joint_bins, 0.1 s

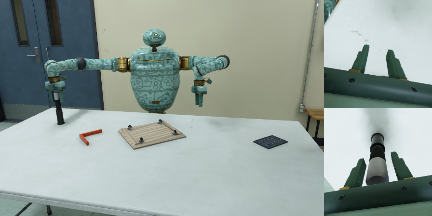R joints 125 76 -109 65 -123 114 146, 489 -623 157, 0 0 -100, 26 97 0, 52. L joints 114 51 -101 100 -117 102 125, 541 269 123, 1 0 -100, 95 31 1, 36. Torso joints 204. Base. Camera 2025 8 578, -95 2 -30, 3 100 -2

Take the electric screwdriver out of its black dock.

126 129 128 129 130 125 130 121 128 128 128 128 128 128 128 83 128 128 128 128
